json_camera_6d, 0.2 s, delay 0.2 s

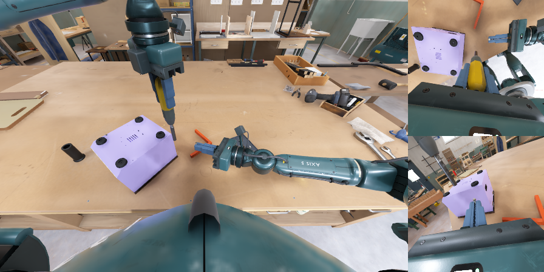R -18 38 476, -91 -18 38, 42 -50 76, 2. L -95 -89 335, 0 69 72, 74 48 -46, 29. Base. Head 0 46. Camera 542, 0 -69 -72
{"right": {"position": [-0.018, 0.038, 0.476], "rotation": [-0.049, -0.847, -0.529, 0.418, -0.498, 0.760], "gripper": 0.002}, "left": {"position": [-0.095, -0.089, 0.335], "rotation": [0.671, -0.534, 0.515, 0.741, 0.485, -0.464], "gripper": 0.029}, "base": [0.000, 0.000, 0.000], "head": [0.001, 0.803]}

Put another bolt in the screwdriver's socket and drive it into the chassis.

{"right": {"position": [-0.057, 0.045, 0.458], "rotation": [-0.143, -0.765, -0.628, 0.548, -0.590, 0.593], "gripper": 0.000}, "left": {"position": [-0.072, -0.084, 0.330], "rotation": [0.646, -0.550, 0.529, 0.763, 0.466, -0.447], "gripper": 0.000}, "base": [0.000, 0.000, 0.000], "head": [0.002, 0.801]}
